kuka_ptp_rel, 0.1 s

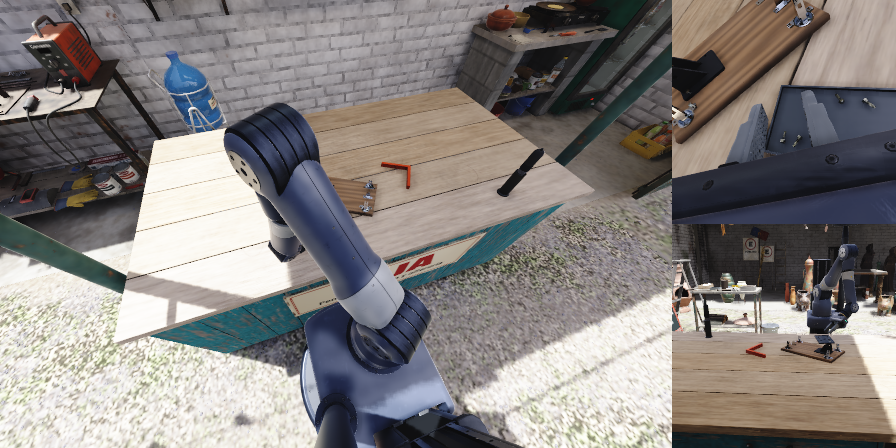R joints -33 47 117 -84 56 -13, 437 22 827, 51 -66 -55, -83 -55 -10, 36. Torso joints 455. Base. Camera 9 132 1469, 54 -18 -82, -31 -95 0

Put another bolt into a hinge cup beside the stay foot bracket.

PTP_REL {A1 -0.59, A2 1.25, A3 1.18, A4 -2.38, A5 1.20, A6 1.51}
